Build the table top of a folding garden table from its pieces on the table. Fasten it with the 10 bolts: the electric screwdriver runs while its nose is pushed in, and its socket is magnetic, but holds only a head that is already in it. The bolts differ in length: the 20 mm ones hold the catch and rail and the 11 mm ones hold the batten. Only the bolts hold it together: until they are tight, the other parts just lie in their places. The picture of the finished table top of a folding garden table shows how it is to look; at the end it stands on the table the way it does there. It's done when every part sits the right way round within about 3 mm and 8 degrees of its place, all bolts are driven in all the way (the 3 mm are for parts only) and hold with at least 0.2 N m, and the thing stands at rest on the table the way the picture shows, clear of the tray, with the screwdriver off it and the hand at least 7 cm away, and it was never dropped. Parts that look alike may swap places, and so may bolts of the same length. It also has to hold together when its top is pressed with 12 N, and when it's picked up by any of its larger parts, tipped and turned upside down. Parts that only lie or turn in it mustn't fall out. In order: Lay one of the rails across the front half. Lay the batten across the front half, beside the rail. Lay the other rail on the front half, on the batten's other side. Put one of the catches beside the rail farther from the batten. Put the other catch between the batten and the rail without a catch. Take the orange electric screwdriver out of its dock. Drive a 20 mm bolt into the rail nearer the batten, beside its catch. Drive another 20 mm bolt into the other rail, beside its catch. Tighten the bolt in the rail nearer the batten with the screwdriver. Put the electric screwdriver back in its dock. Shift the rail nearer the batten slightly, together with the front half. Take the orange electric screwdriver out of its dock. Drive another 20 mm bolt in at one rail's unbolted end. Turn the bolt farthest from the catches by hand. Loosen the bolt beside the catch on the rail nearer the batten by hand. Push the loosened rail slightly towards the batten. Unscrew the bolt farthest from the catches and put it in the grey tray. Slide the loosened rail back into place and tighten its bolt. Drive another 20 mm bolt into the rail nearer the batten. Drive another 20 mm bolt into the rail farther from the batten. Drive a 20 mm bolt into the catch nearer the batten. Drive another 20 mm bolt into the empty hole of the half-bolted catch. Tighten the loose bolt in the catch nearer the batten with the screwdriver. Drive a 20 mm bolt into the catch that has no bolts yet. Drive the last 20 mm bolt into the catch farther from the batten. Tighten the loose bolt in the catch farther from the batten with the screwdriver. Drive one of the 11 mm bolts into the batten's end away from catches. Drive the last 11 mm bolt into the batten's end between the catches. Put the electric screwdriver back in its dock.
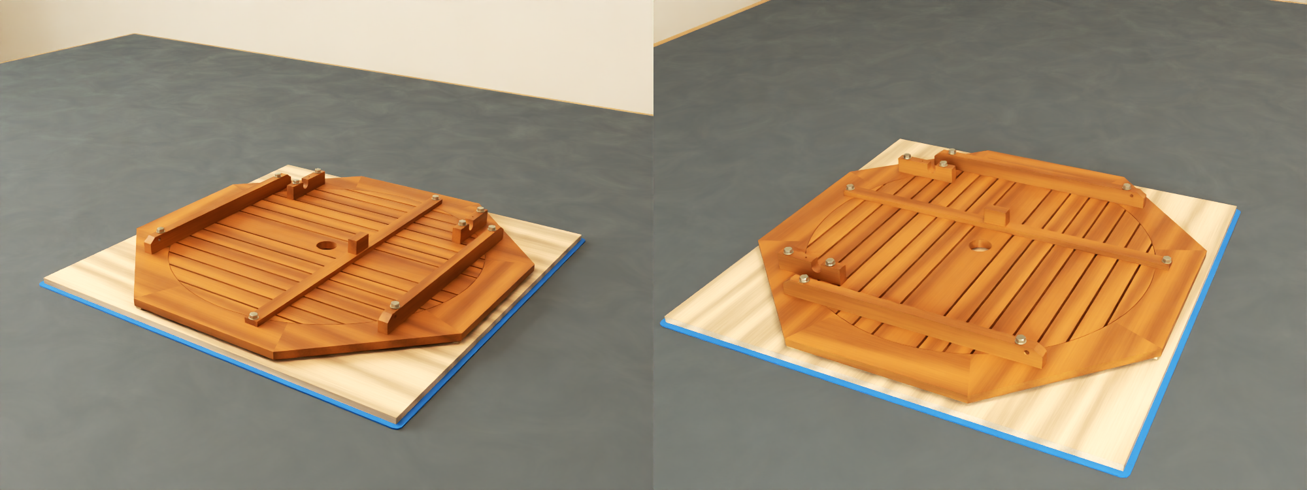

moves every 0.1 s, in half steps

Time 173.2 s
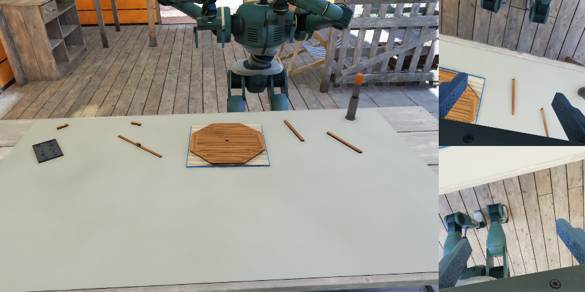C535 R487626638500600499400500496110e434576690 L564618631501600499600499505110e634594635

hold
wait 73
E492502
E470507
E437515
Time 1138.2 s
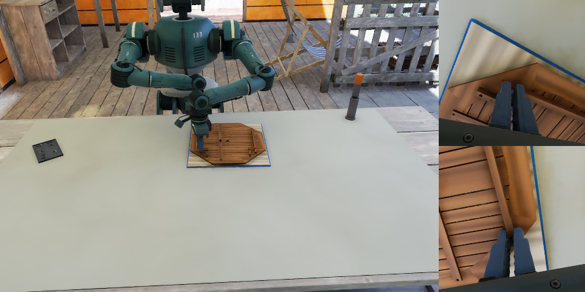C535 R476697568501599487400500495007e405626557 L478695528500600500473500596004e543636568

hold
hold
R494494498
R500500496500504502500
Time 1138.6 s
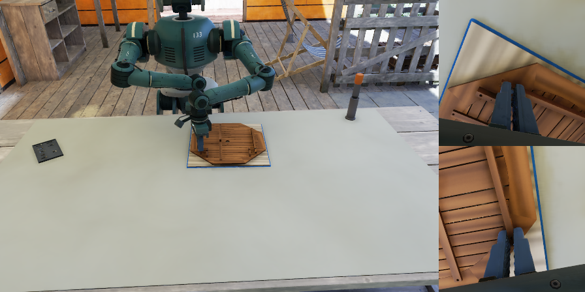C535 R476698568501599486400500495007e405626557 L478695528500600500472500596004e543636568

R502502496500502500500
R502500496500502500500
R504500496500502500500 L506546504504500498500
R508500496 L506546504502504498500
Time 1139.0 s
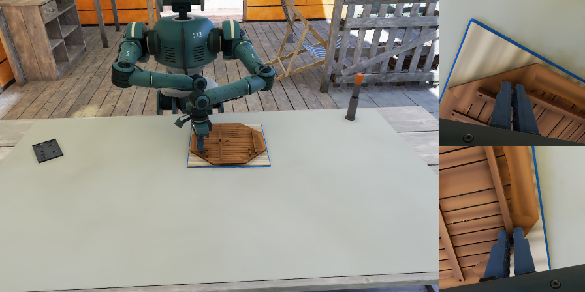C535 R477698568501599486400500496007e406626557 L478695528500600500473500596004e543636569

R508500496500500498500 L506546504502506498500
L506546504504506496500
R504494496
R502488496500500500500 L504546504504502498500
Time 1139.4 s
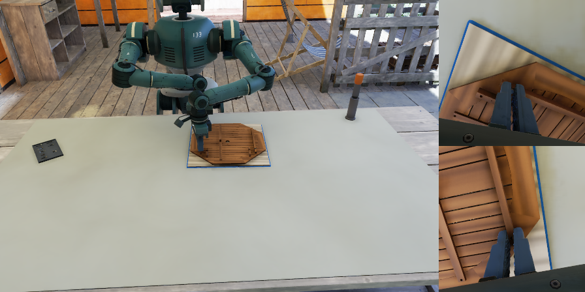C535 R477698568501599486400501496007e406626557 L478695528500600500476500597004e543636568

R502484496
hold
R500484496500500500500 L506546504502500498500
R494486496 L506546504502496498500
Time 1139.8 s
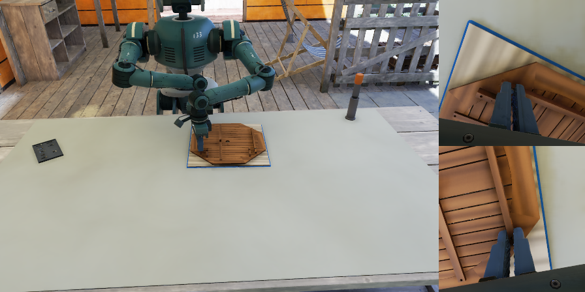C535 R477697568501599486400500496007e407626557 L478695528500600500476500597004e543636568

R490486496500500502500 L506546504502494498500
R488486495 L506546504504494498500
R490488496 L506546504504492498500
L506546504502492498500
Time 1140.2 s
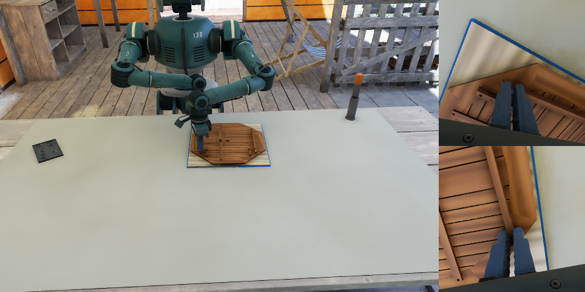C535 R476697568501599487400500495007e405626557 L478695528500600500472500596004e543636568

R496494498
R502502498
R504504498500502500500
R502504496
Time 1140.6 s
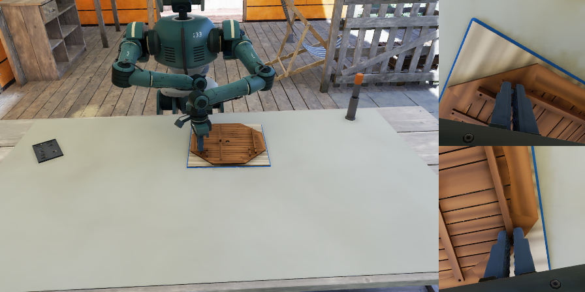C535 R476698568501599486400500496007e406626557 L478695528500600500471500596004e543636569

R504504496 L506546504504500498500
R510504496 L506546504504502498500
R510504496500500498500 L506546504504506498500
L506546504504508498500
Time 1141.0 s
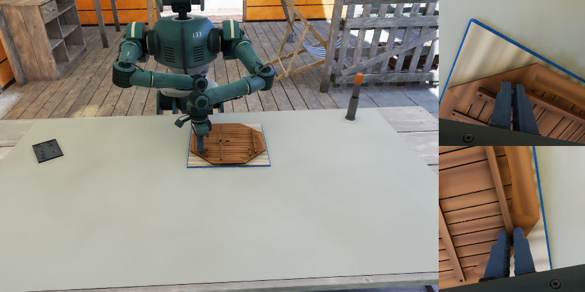C535 R477698568500599486400500497007e407626557 L478695528500600500474500596004e543636569

R506496496
R504488496500498498500
R504486496
R504486496500500500500
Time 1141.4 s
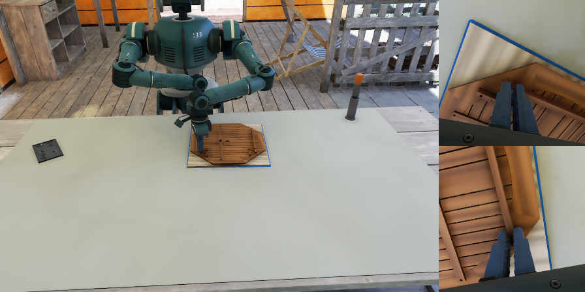C535 R477697568500599486400500496007e407626557 L478695528500600500475500597004e543636568

R500486496
R496486496 L506546504502496498500
R490488496500500502500 L506546504502494498500
R488488495 L506546504504492498500
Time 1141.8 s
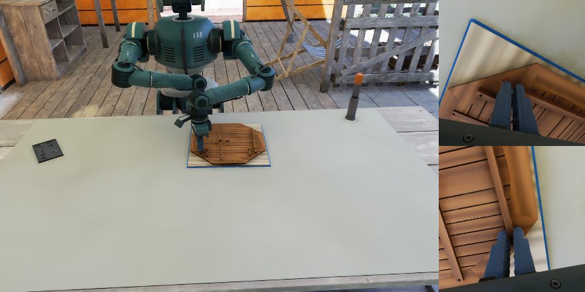C535 R476697568500599487400500495007e406626557 L478695528500600500472500596004e543636568

R488488495 L506546504504492498500
L506546504504492498500
R496494496
R504500496500502500500 L506546504502496500500
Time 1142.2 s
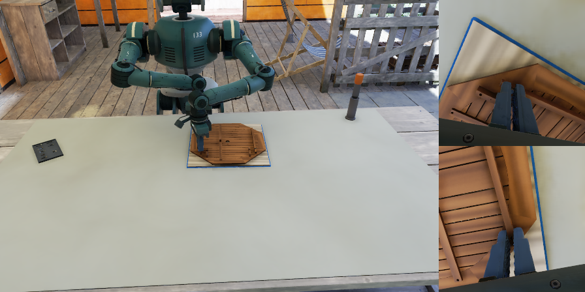C535 R476697568501599487400500495007e405626557 L478695528500600500469500595004e543636568

R504502496
R502502496 L506546504
R504502496 L506546504504500498500
R510504496 L506546504504504498500
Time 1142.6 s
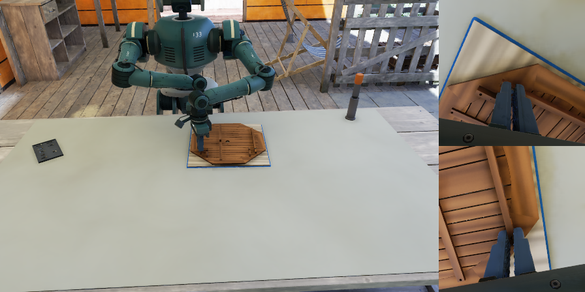C535 R477697568501599486400500497007e406626557 L478695528500600500469500595004e543636569

R510504496500500498500 L506546504504506498500
L506546504504506498500
R506496496500500498500 L506546504504504498500
R504488496
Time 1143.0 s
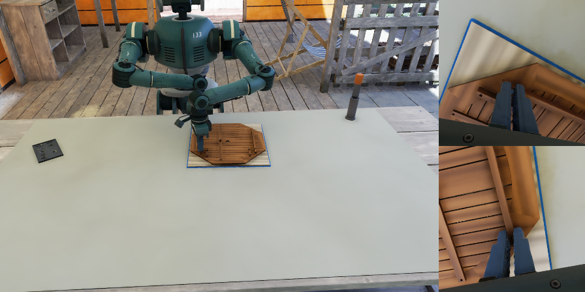C535 R477697568500599486400500497007e407626557 L478695528500600500473500596004e543636569

R504486496
R504486496500500500500
R500486496
R496486496 L506546504502498498500
